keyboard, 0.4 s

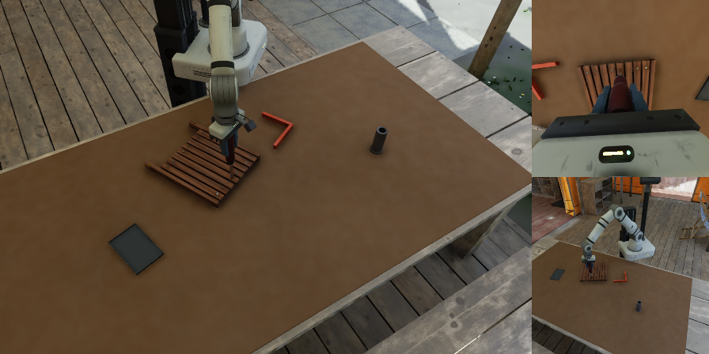R -104 913 838, 0 100 0, -55 0 -84, 34. Base. Camera 1849, 0 78 62, 100 -1 0

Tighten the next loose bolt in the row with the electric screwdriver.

> x34
